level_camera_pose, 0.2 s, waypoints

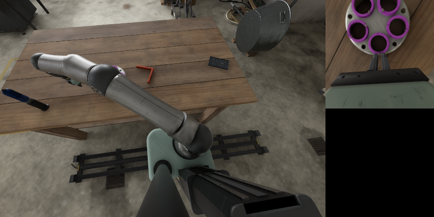R -448 556 417, 25 94 23, 69 -1 -73, 10. Base. Camera 632, 0 91 40, 100 0 0
R388639354525594523569499427010 B500500500

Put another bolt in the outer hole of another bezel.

R388633354519597518569500428010
